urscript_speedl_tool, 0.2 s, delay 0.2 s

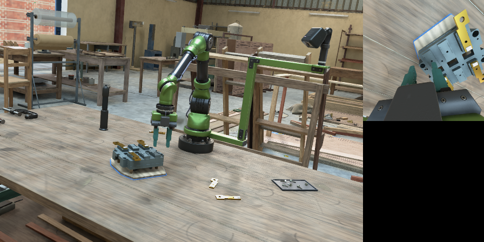R -34 422 1356, -1 100 -1, -99 -1 -15, 38. Camera 532, 2 23 97, 99 -10 0

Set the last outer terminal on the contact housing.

speedl(in_tool([0.086, -0.213, 0.030, -0.02, 0.00, 0.49]), a=5)
rq_move(151)
